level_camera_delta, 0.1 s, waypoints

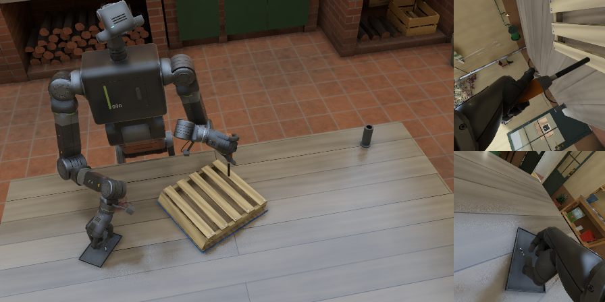R -512 1395 1007, -3 100 -4, -60 -5 -80, 2, tips 17 34 106, 18 59 108, 7 44 74, -10 40 66, -21 39 60. L 0 1183 1307, 79 33 52, -53 -8 85, 0, tips 65 -96 79, 21 -30 71, 6 -28 60, -11 -27 53, -27 -37 67. Base. Camera 1415, -3 68 73, 100 4 0

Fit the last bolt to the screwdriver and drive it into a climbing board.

R500500500500500500499t501501500i500500500m500500501r500500500l500500500 L473515537501492499500t499501502i500501496m500497499r500499497l500500498 B500500500
